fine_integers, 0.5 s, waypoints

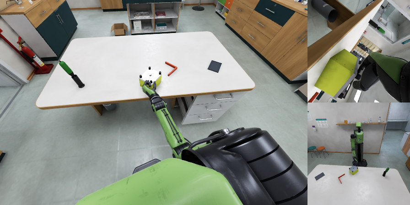R 642 -220 862, 80 -61 0, 61 80 0, 16, tips 15 25 124, 15 69 125, 7 43 73, -10 40 66. Base. Head -22 56. Camera 116 -27 1435, 52 -21 -83, -38 -93 0
64164,-22013,86213,5129,15102,-5056,1646,1505,2451,12436,1541,6892,12548,670,4304,7312,-992,4012,6564,0,0,0,-3855,9772

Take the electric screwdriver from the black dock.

63510,-21656,89433,5127,15104,-5054,1671,1519,2431,12439,1537,6876,12544,570,4404,7412,-994,4075,6562,-2,0,-4,-3847,9745
